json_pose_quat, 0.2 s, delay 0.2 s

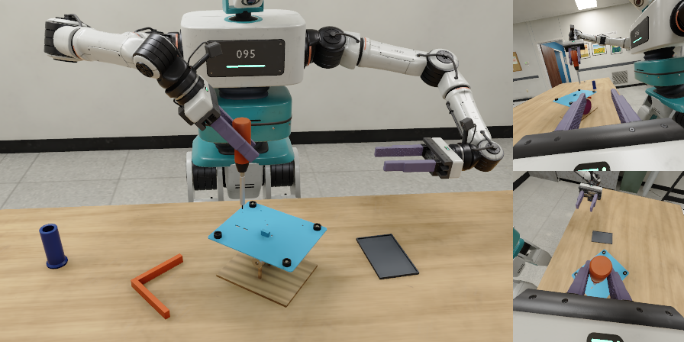R 504 -19 1066, -4 64 -76, 100 6 0, 37. L 381 317 962, 0 -100 2, -100 0 0, 60. Base. Camera 1355 -82 1503, -86 8 -50, 9 100 0
{"right": {"position": [0.504, -0.019, 1.066], "rotation": [0.252, -0.642, -0.685, -0.234], "gripper": 0.037}, "left": {"position": [0.381, 0.317, 0.962], "rotation": [0.506, 0.496, -0.496, 0.502], "gripper": 0.060}, "base": [0.000, 0.000, 0.000]}

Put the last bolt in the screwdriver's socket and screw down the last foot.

{"right": {"position": [0.532, -0.076, 1.041], "rotation": [0.242, -0.665, -0.665, -0.240], "gripper": 0.028}}
